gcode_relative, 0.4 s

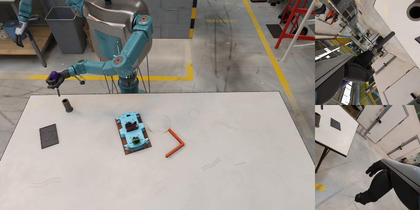R 347 -553 237, 2 -8 -100, 100 6 1, 68, tips 15 5 125, 21 88 126, 4 88 125. L 606 -65 267, 99 16 0, -16 99 0, 0, tips 35 -64 103, 20 -36 72, 5 -35 71. Base. Camera 1076 876 1148, -56 -31 -77, -48 88 -1

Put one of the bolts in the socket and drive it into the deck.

T1 G91 G1 X0.0 Y0.0 Z0.0 A0.0 B0.0 C0.0 S68.4
T2 M100 (thumb) -0.3 0.1 1.0
M100 (base) 19.5 7.3 4.4
